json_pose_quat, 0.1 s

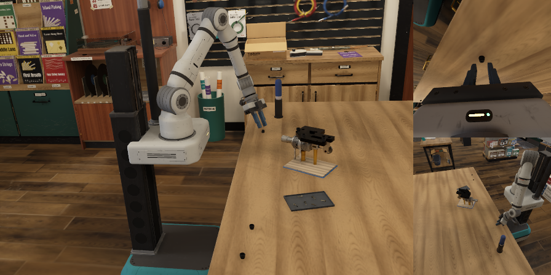R 412 284 39, 37 -33 -87, 67 75 0, 25. Base. Camera 529 -1617 758, -19 91 -38, 98 18 -7
{"arm": {"position": [0.412, 0.284, 0.039], "rotation": [0.239, 0.345, 0.903, -0.093], "gripper": 0.025}, "base": [0.000, 0.000, 0.000]}

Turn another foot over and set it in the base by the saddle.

{"arm": {"position": [0.412, 0.284, 0.036], "rotation": [0.238, 0.346, 0.903, -0.092]}}
